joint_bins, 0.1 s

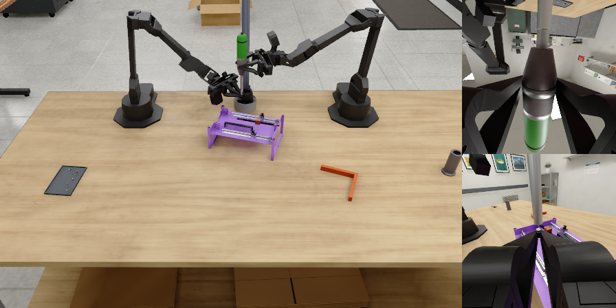R joints 95 7 131 -118 56 -37, 173 -27 167, 67 73 -15, 73 -68 0, 2. L joints 76 -4 121 1 -30 -1, 182 -27 303, 24 -97 5, 97 24 0, 36. Camera 1519 -42 956, -78 -1 -63, -1 100 -1

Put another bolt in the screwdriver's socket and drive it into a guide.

128 128 128 128 128 128 0 128 129 128 128 128 128 101
